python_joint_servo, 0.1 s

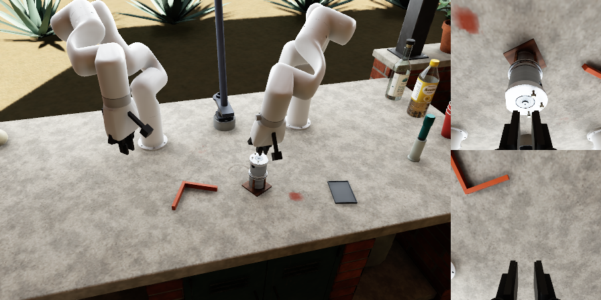R joints 56 -37 -54 127 -30 78 -32, 431 -411 270, 0 0 -100, 72 -69 0, 17. L joints -2 24 42 96 -4 79 43, 454 21 200, -30 -1 -95, 3 -100 0, 12. Camera 1367 -335 930, -77 19 -61, 24 97 0
right.servo_j([0.972, -0.642, -0.945, 2.218, -0.520, 1.369, -0.562])
right.gripper.move(0.017)
left.servo_j([-0.030, 0.415, 0.737, 1.680, -0.072, 1.384, 0.743])
left.gripper.move(0.012)

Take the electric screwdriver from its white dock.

left.servo_j([-0.074, 0.360, 0.732, 1.736, -0.038, 1.366, 0.730])
left.gripper.move(0.051)
